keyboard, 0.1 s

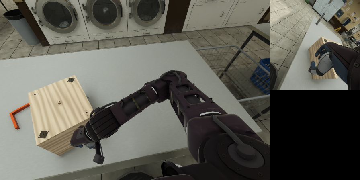R -176 491 128, 0 100 -4, -100 0 6, 11, tips 15 23 90, 15 56 91, 5 36 62, -8 34 55, -18 33 50. Base. Head -26 51. Camera 711, 0 78 62, 100 0 0

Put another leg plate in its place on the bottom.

> x1 B -7 -27 0.0
